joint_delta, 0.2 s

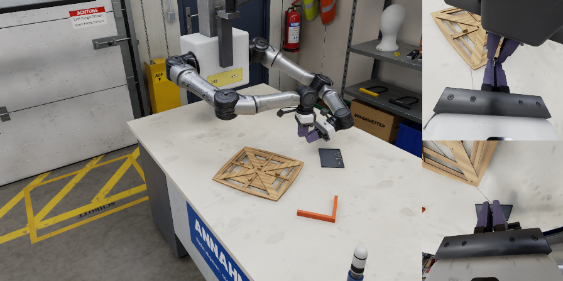R joints 80 -2 -84 69 -102 93 7, 548 106 133, 0 0 -100, -90 45 0, 6. L joints 56 36 -62 73 129 -76 -86, 559 135 103, -27 -88 -39, -96 29 1, 2. Torso joints 264. Base. Camera 1524 -851 896, -77 40 -51, 49 87 -6

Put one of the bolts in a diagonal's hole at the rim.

R500500500500501500499494 L500500500500500500501515 B500500500
